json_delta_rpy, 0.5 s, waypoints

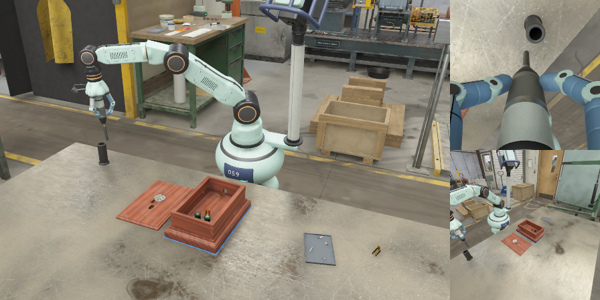R 271 -547 252, -4 6 -100, -100 -5 4, 30, tips 0 -23 144, 22 13 144, -18 10 143. Base. Camera 1561 565 907, -82 -34 -45, -39 92 2

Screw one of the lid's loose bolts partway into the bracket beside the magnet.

{"arm": {"position": {"x": 17.6, "y": 202.5, "z": -27.8}, "rotation": {"roll": -0.8, "pitch": -1.8, "yaw": 20.1}, "grip": 0.11, "thumb": {"thumb_x": 0.0, "thumb_y": 12.1, "thumb_z": -5.4}, "index": {"index_x": -20.2, "index_y": -11.8, "index_z": -11.0}, "middle": {"middle_x": 16.2, "middle_y": -7.8, "middle_z": -8.4}}}
